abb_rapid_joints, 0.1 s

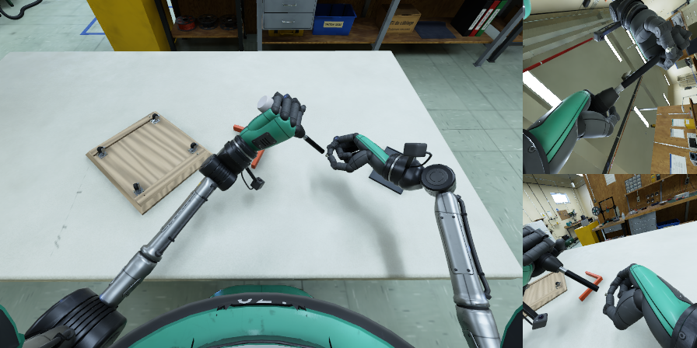R joints -9 17 9 116 69 -56 11, 441 -159 126, 9 83 -55, 100 -5 8, 0, tips 18 41 106, 19 53 108, 7 44 68, -10 42 60, -21 40 55. L joints 11 13 -33 100 -27 30 -21, 498 -66 258, 91 -37 22, 42 73 -53, 0, tips 34 -64 102, 20 -39 66, 5 -37 66, -10 -33 62, -22 -32 59. Torso joints 280. Base. Head 0 52. Camera 112 0 561, 54 0 -84, 0 -100 0
T_ROB_R: MoveAbsJ [-9.2,17.1,9.3,116.3,69.2,-56.3,10.9], vmax, fine, tool0;
T_ROB_R: g_MoveTo 0.0;
T_ROB_R: Set_thumb [17.8,40.8,105.8];
T_ROB_R: Set_index [19.0,53.4,107.9];
T_ROB_R: Set_middle [6.5,43.7,67.7];
T_ROB_R: Set_ring [-10.1,41.8,60.1];
T_ROB_R: Set_little [-21.1,40.1,54.6];
T_ROB_L: MoveAbsJ [11.4,12.9,-33.1,99.9,-27.0,30.5,-21.2], vmax, fine, tool0;
T_ROB_L: g_MoveTo 0.0;
T_ROB_L: Set_thumb [34.5,-64.2,102.2];
T_ROB_L: Set_index [20.3,-38.6,66.1];
T_ROB_L: Set_middle [5.3,-37.0,66.4];
T_ROB_L: Set_ring [-9.8,-33.3,61.8];
T_ROB_L: Set_little [-22.2,-32.2,59.0];
Set_torso [279.7];
Set_base [0.0,0.0,0.0];
Set_head [0.1,52.0];

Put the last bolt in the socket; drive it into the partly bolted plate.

T_ROB_R: g_MoveTo 0.1;
T_ROB_R: Set_thumb [18.8,46.3,102.9];
T_ROB_R: Set_index [19.9,48.0,105.0];
T_ROB_R: Set_middle [6.5,44.1,65.2];
T_ROB_R: Set_ring [-10.2,42.3,57.8];
T_ROB_R: Set_little [-21.1,41.1,52.7];
T_ROB_L: MoveAbsJ [11.4,13.1,-33.2,100.1,-27.0,30.0,-20.9], vmax, fine, tool0;
T_ROB_L: Set_thumb [34.5,-65.6,102.3];
T_ROB_L: Set_index [20.9,-45.8,56.3];
T_ROB_L: Set_middle [4.6,-45.0,60.6];
T_ROB_L: Set_ring [-11.0,-41.6,55.2];
T_ROB_L: Set_little [-22.1,-39.9,48.9];
Set_base [0.0,0.1,0.0];
Set_head [0.2,52.0];
